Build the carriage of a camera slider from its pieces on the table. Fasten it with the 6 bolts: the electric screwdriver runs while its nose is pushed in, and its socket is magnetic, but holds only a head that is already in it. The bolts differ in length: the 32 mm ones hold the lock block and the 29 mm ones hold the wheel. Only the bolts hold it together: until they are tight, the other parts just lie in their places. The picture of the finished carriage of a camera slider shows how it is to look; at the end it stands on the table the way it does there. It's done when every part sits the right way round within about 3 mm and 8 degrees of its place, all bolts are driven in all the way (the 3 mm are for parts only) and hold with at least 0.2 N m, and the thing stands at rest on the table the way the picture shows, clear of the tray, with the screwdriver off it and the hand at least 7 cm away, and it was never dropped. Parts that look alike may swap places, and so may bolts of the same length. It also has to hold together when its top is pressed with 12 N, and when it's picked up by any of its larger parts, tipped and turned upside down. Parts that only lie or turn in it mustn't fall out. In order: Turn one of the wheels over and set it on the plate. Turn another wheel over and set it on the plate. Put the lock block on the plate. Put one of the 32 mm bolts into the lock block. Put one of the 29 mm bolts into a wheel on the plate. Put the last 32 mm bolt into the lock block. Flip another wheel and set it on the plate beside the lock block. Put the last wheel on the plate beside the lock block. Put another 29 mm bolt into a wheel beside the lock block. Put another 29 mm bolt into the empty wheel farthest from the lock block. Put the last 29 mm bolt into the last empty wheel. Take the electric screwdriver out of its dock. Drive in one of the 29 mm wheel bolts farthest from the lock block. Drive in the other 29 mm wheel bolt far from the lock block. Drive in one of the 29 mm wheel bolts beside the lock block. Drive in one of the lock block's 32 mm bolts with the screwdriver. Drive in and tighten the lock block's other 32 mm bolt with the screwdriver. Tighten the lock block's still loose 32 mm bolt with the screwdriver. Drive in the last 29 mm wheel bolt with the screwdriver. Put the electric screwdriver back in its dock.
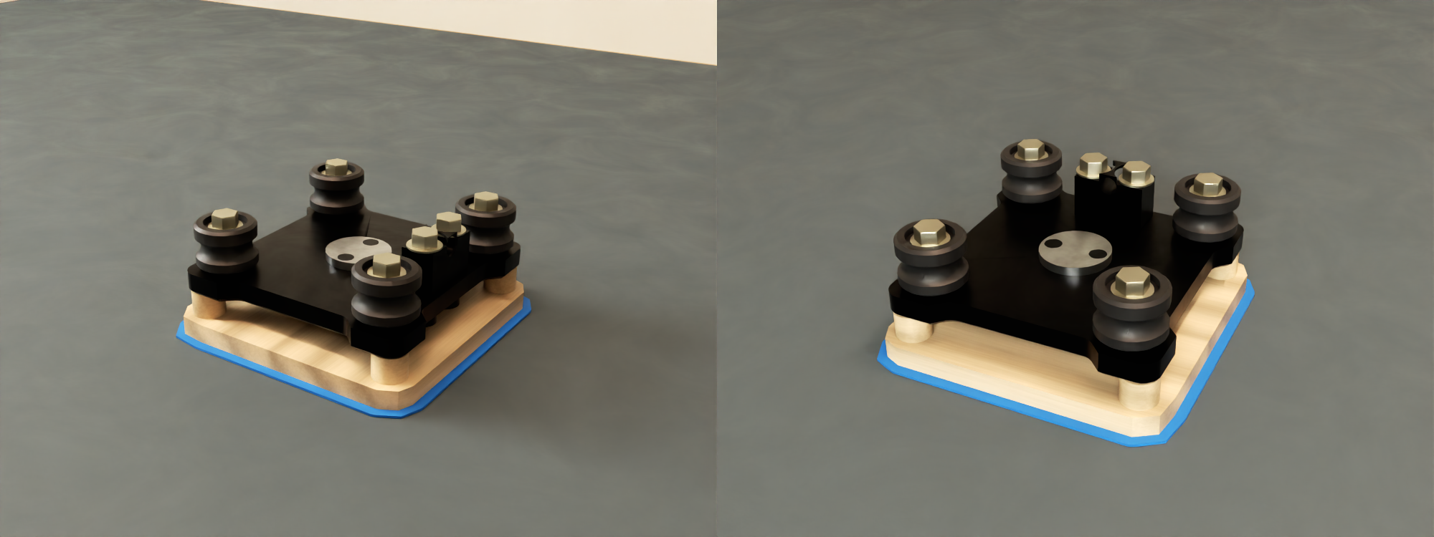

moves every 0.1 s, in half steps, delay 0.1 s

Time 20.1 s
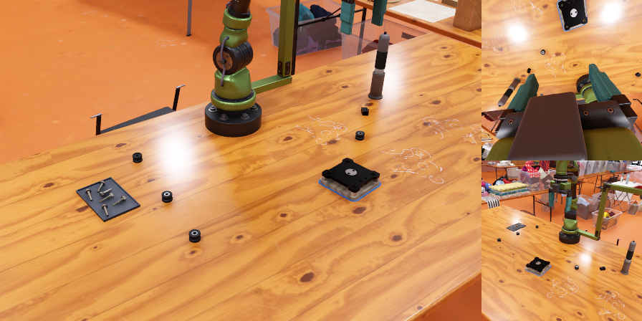C533 R569611573500600500420500440094e505572613

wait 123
R500498500
hold
R502498504503502501500
R504502507506502504489
R507526514512504510500
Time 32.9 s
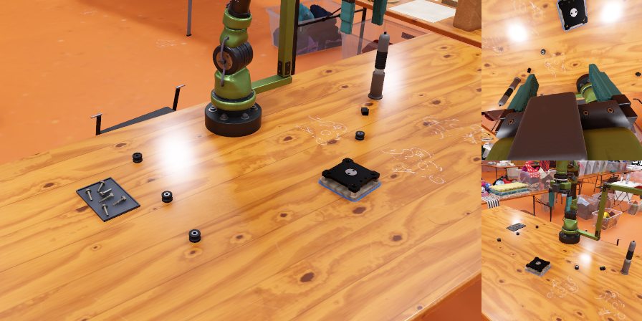C533 R569611574500600501419501441094e506573613

R510552524519508515478
R514572531524510517500
R516586535529510517467
R516592535530510519500
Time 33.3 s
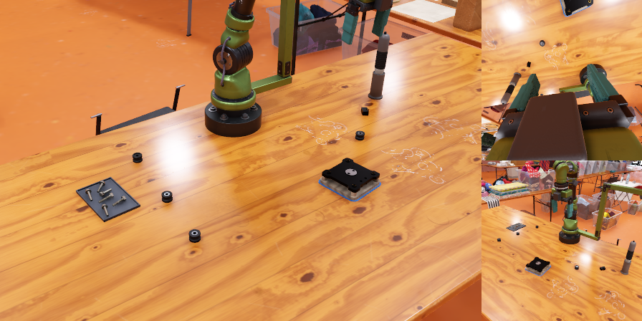C533 R572626580488597520415500447067e513575608

R516592532529512517485
R516592532528512515500
R515594533528512515495
R515594533530510514500
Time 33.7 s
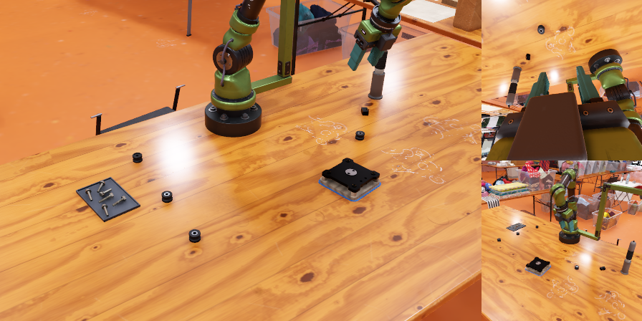C533 R576647587478588542411500454047e523580602

R515592530529510512496
R517590529529510512500
R517590529529510512500
R516590528528510510500
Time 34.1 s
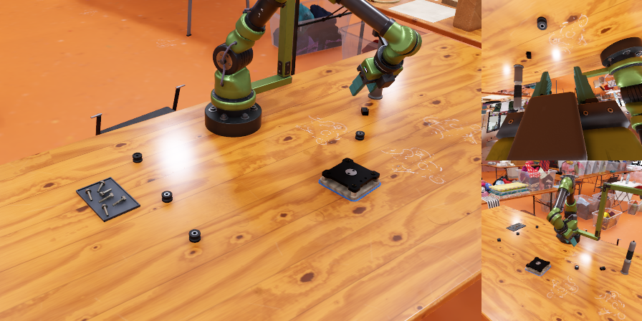C533 R579665593474576560408500460043e535590594

R516590528528512510500
R517590525527510509500
R516584523523508506503
R511566517516506505500
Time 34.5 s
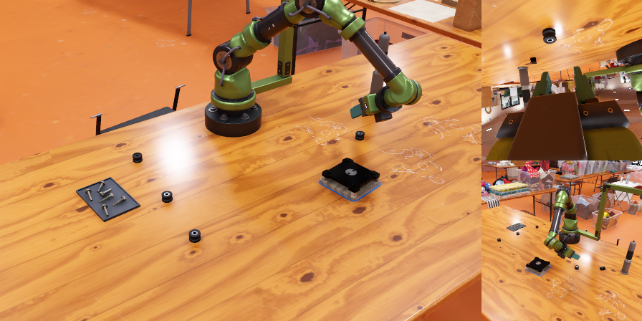C533 R583687600474557578405501468043e545605585

R505548511509504504500
R503528505504504500500
R501512502502502499503
R502502499500500500496
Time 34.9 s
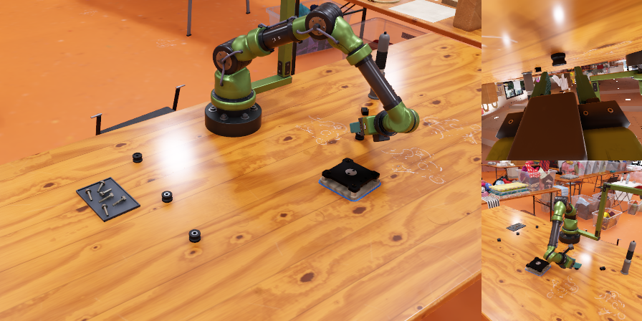C533 R584694602475553581404501470046e548611582

hold
R500500500
hold
hold
hold
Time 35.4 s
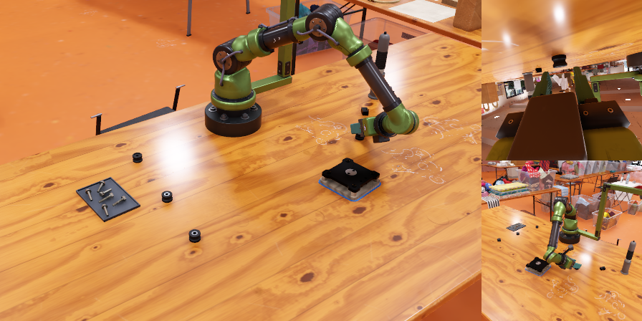C533 R584694601475553581405500470042e548611583

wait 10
R499504503
R499508503500500500497
R499510503
R500510500500500500507
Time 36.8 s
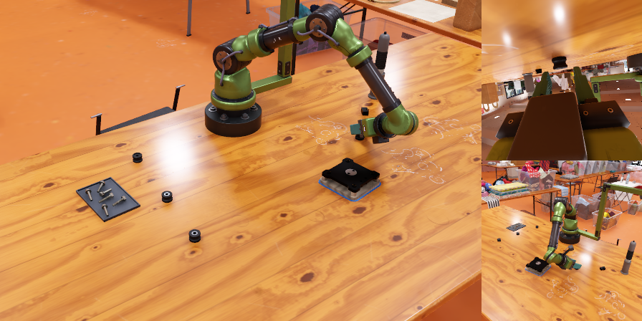C533 R584696602475553581405501470042e549611583

R500512500
R500512500
R500512500
R500510500
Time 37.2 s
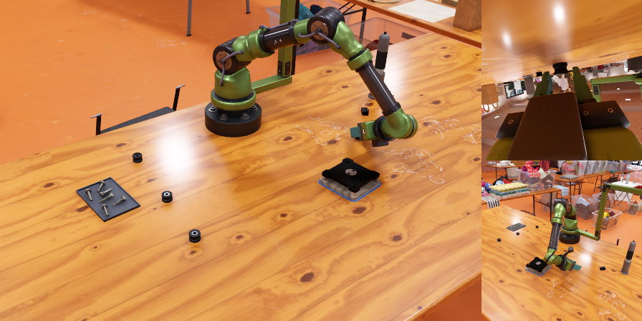C533 R584698602475553581405500470039e550613582

R500510500
R500512500
R500512500
R500510500
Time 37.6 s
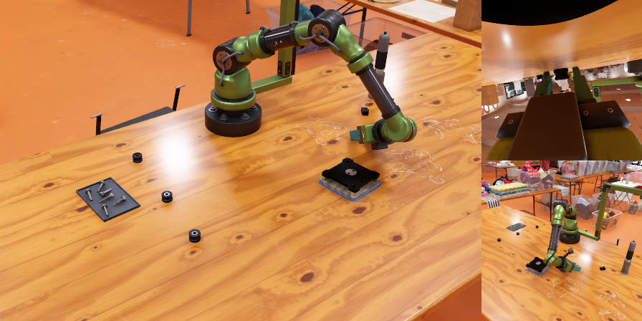C533 R584700602475553581405500470040e550615582

R500500500
hold
hold
hold
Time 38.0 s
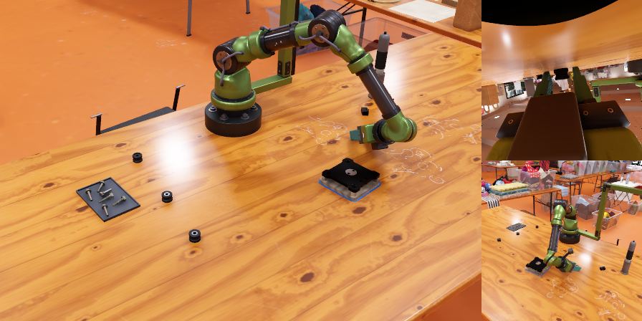C533 R584700602475553581405500470039e550614582

hold
R500500500500500500461
hold
hold
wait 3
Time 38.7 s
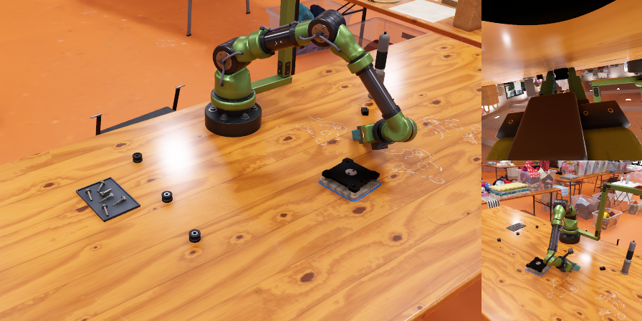C533 R584700602475553581405500470025e550614582

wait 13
R500498500
R500496500
R502488499497500499500
R503482496495502498500
R508480489487504496500
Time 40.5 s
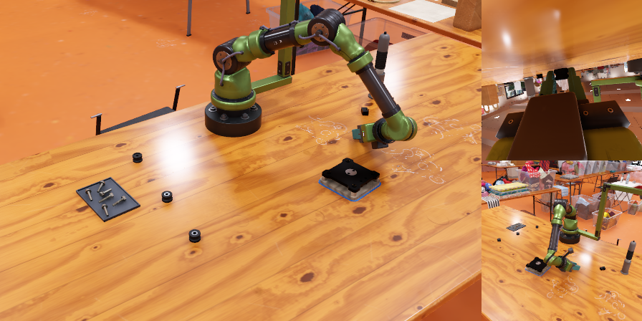C533 R584698602475554580405500470025e549612583

R511480483479504495500
R514486475474506493500
R516492469469508491500
R518496469466508490500
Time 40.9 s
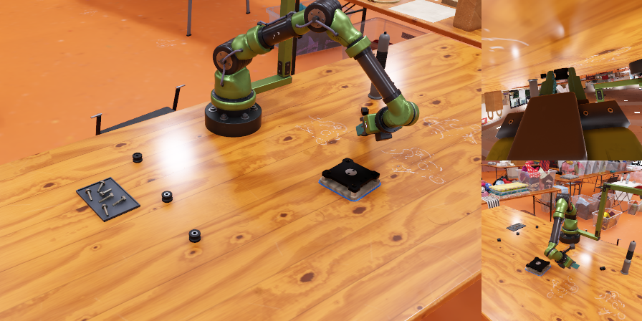C533 R587695597481568571403500474025e546604588

R519498470464508491500
R518500469465508493500
R517500467465508493500
R518498469465508493500
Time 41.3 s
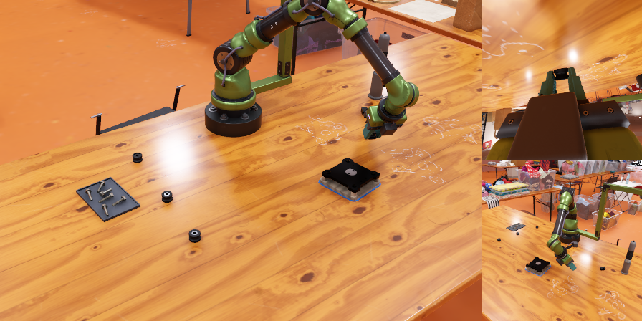C533 R591694590490585551402500480025e544597595

R518498469465508493500
R515500468466508495500
R515500468466508495500
R517500467466508495500
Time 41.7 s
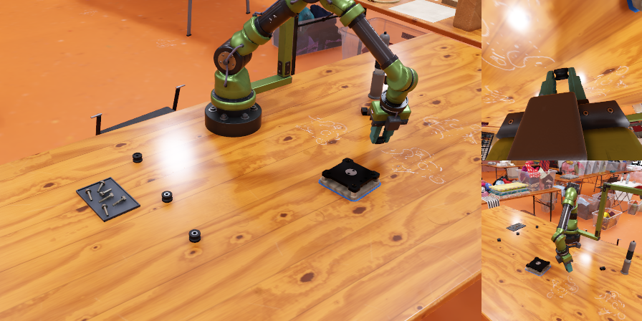C533 R594694583497596528401500487025e543593602

R517500467465508498500
R516500465465508498500
R514500466465508498500
R514502466465508498500
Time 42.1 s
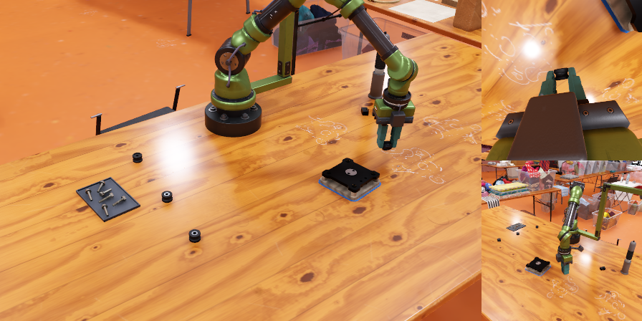C533 R598694576500600502400500493025e544592610

R515502468465508498500
R515502468463508499500
R515502468464508500500
R515504468466508499500e523520536
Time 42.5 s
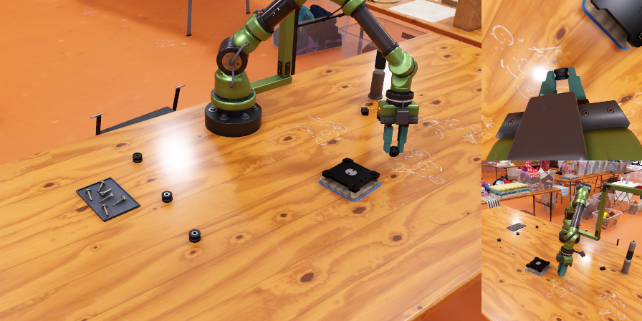C533 R601695568500596472400500500025e548595619

R512506467466508499500e522524529
R510508470469506500500e522526525
R509512478474506502500e522526520
R506514486482504500500
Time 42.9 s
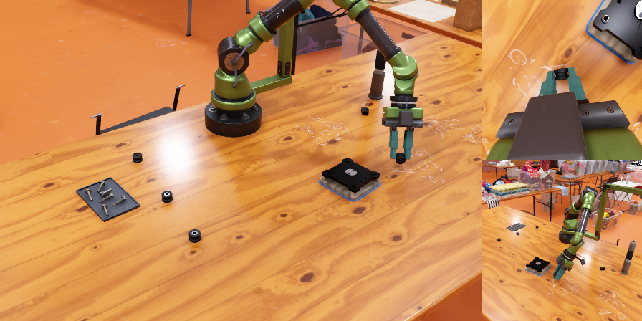C533 R604697561498587451400500505025e553600624

R505516493491502500500e511516503
R501512497
R500506500e500500491
hold
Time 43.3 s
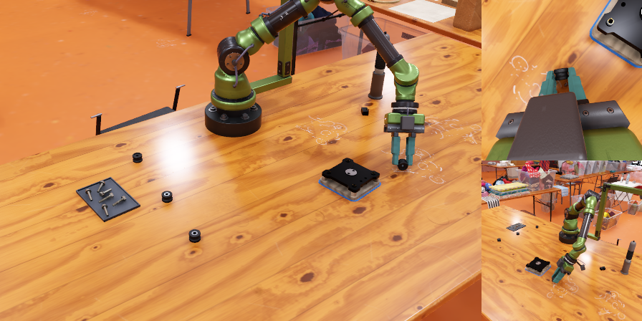C533 R604699560497585448400500506025e555602624

hold
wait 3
R500502500
R500506500
R500508500e503502492
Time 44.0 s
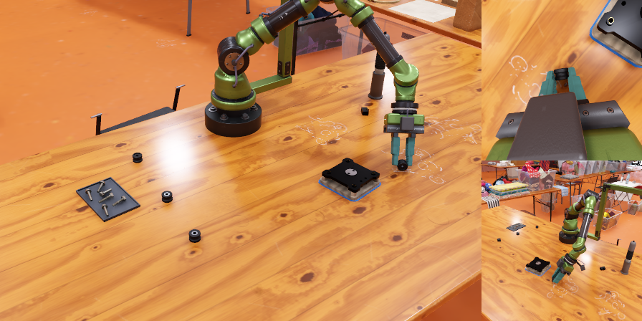C533 R604699560497585448400500506025e555603624

R500510500
R500510500e502502490
R500500500e500500500
hold
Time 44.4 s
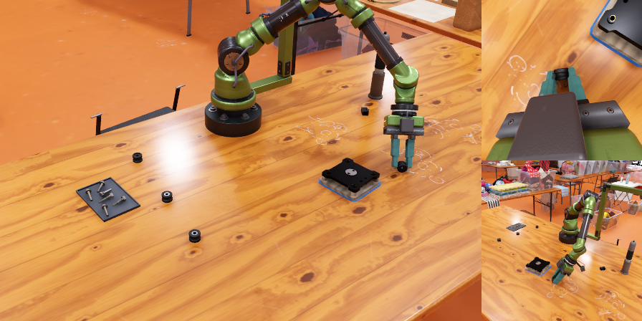C533 R604700560497585447400500506025e555603623

hold
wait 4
R500500500500500500516
hold
hold
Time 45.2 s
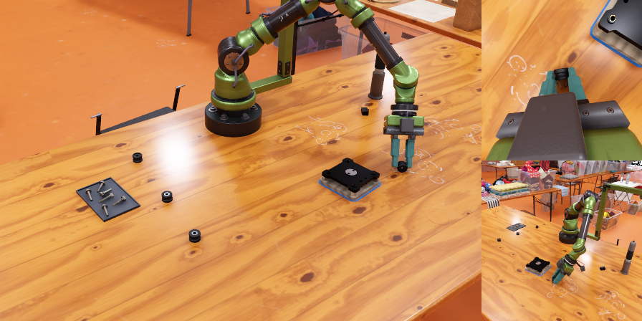C533 R604700560497585448400500506029e555603623

hold
hold
hold
hold
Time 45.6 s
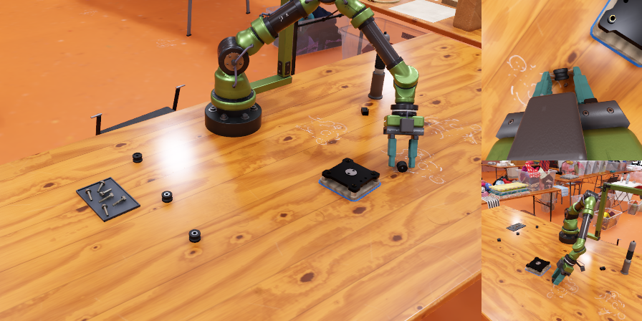C533 R604700560497585448400500506041e555603623

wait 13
R500500500502500499500
R500502500509500500500e494492476
R499502498518500500500
R499502498526500498500
R502502499532500497500
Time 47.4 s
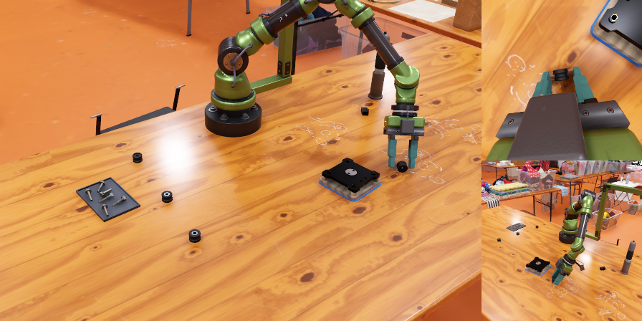C533 R604701560497590456400500506041e553600615

R502500499535500498500
R500500500537500497500
R500500500537500497500
R500500500537500497500
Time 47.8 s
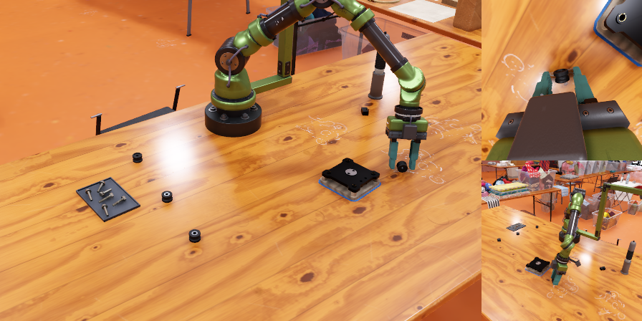C533 R604701560499598481400501507041e549600601

R501500502535500498500
R500498500535500498500
R500498500537500497500
R500498500537500497500
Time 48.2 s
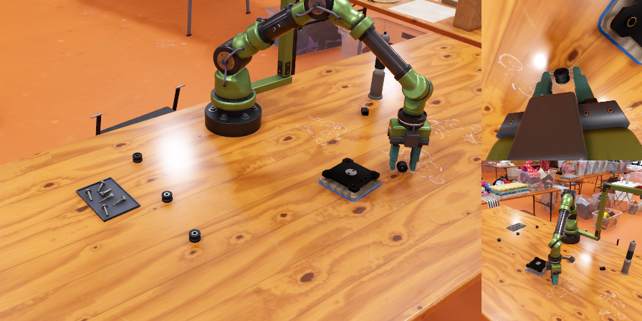C533 R604700560501599512400501507041e547604588

R500496500537500497500
R499496498535500498500
R499496498535500498500
R500494500537500497500
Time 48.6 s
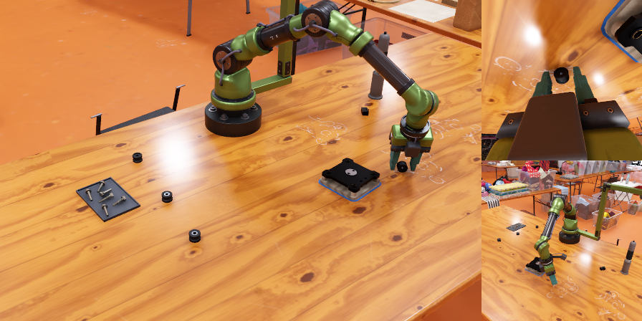C533 R604700560503594535400501506041e546612578

R500494500538500499500
R499494498536500500500
R499494498533500499500
R500492500529500496500
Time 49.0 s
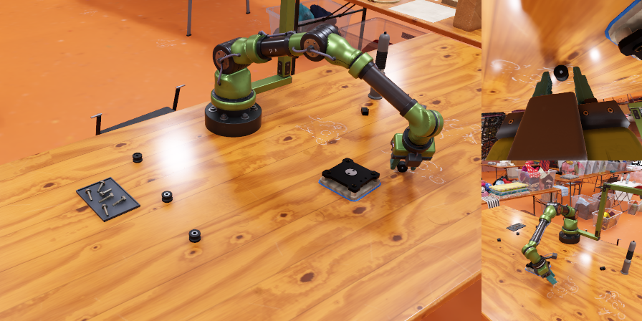C533 R604698559504579562400500506041e545625569

R499494498523500497500
R499498498515500499500
hold
hold
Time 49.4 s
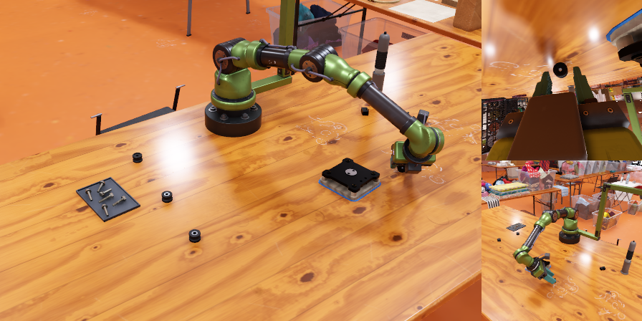C533 R604697559505571571400501506041e545632567

hold
hold
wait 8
R503504501
R504508503500500500503
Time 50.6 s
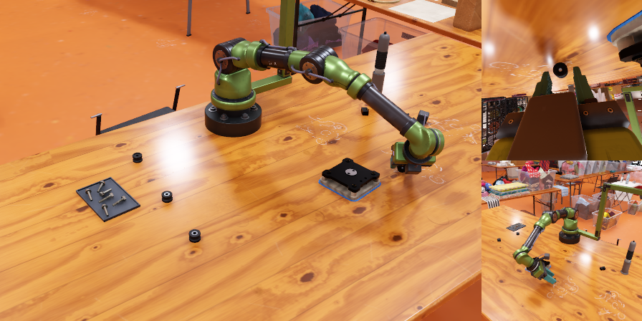C533 R604698559505571570400501506041e546632567

R502510504
R501510502
R500510500
R500510500502500499495
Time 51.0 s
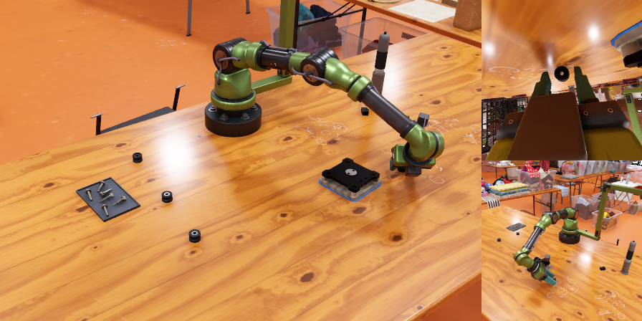C533 R605700560505571571400501506044e546633567

R500508500
R500508500500500500500
R500508500498500501505
R500500500500500500500
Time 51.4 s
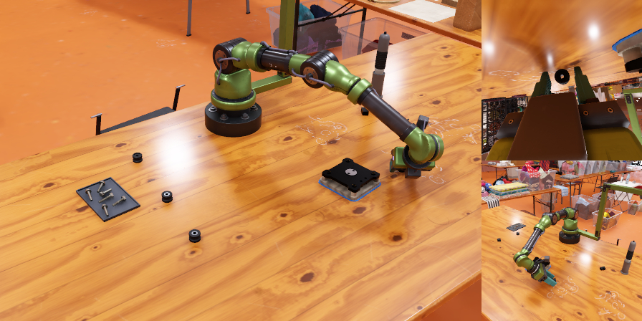C533 R604700560504570571400500506040e546635567

hold
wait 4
R500500500500500500461
hold
hold
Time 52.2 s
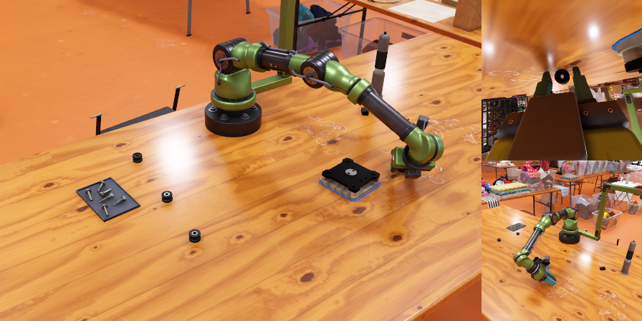C533 R605700560505570571400501506039e546635566

hold
hold
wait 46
R500498500
R500494500
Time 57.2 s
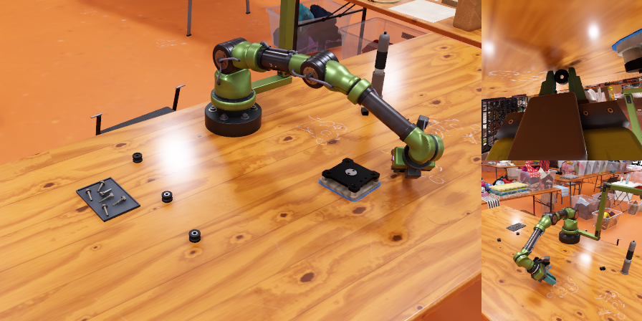C533 R605700560505570571400501506025e546634566

R497484499497500499500
R493476499491502500500
R487476500483502502500
R482478500477502503500
